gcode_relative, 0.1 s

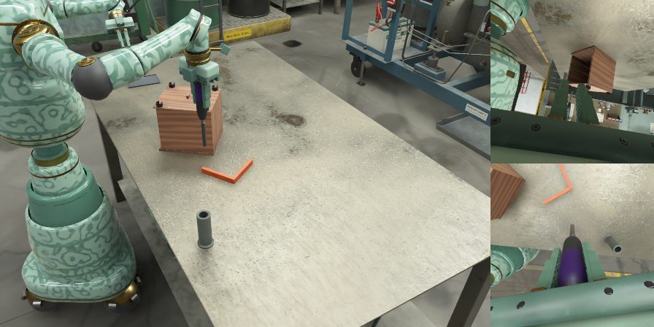R 417 -478 1106, 1 0 -100, 34 -94 0, 30. L 397 275 1008, -8 -82 -57, 100 -9 0, 13. Base. Camera 7 -1523 1711, 37 71 -59, 88 -47 -1

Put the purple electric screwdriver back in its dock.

T1 G91 G1 X-10.3 Y-20.1 Z-4.1 A0.0 B0.0 C0.0 S0.0
